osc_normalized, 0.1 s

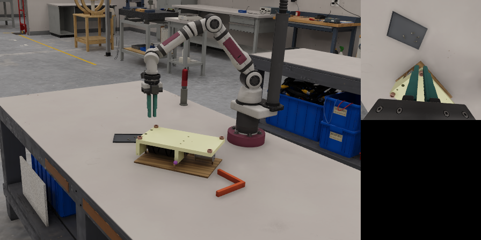R 401 -167 142, -1 1 -100, -98 22 1, 11. Camera 1306 1280 699, -56 -77 -32, -81 58 4

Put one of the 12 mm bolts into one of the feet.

[0.061, -0.102, -0.081, -0.001, 0.000, 0.086, 0.73]
